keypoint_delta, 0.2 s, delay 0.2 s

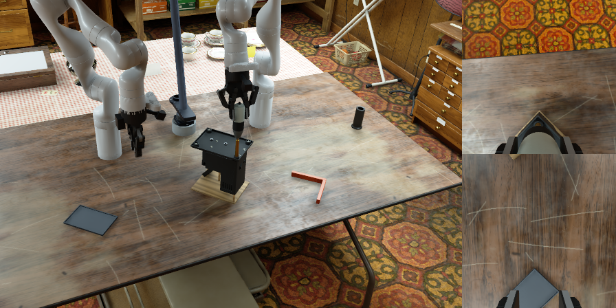R -246 930 1312, 1 100 0, 41 0 -91, 34. L 68 842 1397, 10 95 -29, -94 0 -33, 36. Camera 1211, 3 58 81, 100 -5 0

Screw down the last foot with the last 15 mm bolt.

L500505500534500512466500488
